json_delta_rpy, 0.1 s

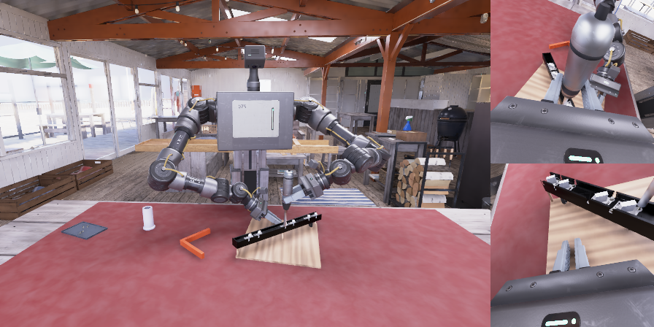R 350 63 21, 21 79 -58, 97 -26 0, 11. L 467 63 176, -11 -89 -45, -99 9 7, 35. Base. Camera 1359 -188 527, -96 11 -24, 11 99 0

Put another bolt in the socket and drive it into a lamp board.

{"left": {"position": {"x": 0.2, "y": 0.0, "z": -0.7}, "grip": 0.00}}
